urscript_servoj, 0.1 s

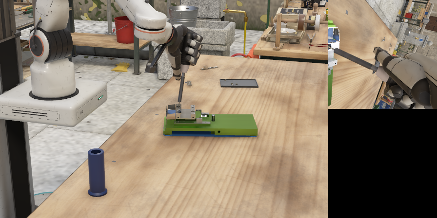R joints 23 10 119 -88 -88 -2, 596 36 954, 79 41 -45, -53 83 -18, 0, tips 93 135 113, 31 50 92, 8 50 79, -17 49 74, -40 56 85. Torso joints 412. Base. Camera 948 -1615 1415, -27 90 -34, 96 29 0
servoj([0.3968, 0.1722, 2.0726, -1.5309, -1.5441, -0.0291])
rq_move(255)
set_thumb([0.093, 0.135, 0.113])
set_index([0.031, 0.050, 0.092])
set_middle([0.008, 0.050, 0.079])
set_ring([-0.017, 0.049, 0.074])
set_little([-0.040, 0.056, 0.085])
set_torso([0.412])
set_base([0.000, 0.000, 0.0000])

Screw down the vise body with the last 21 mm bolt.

servoj([0.3953, 0.1694, 2.0706, -1.5355, -1.5440, -0.0203])
set_thumb([0.091, 0.136, 0.113])
set_index([0.031, 0.051, 0.089])
set_middle([0.008, 0.053, 0.079])
set_ring([-0.017, 0.050, 0.072])
set_little([-0.040, 0.056, 0.084])
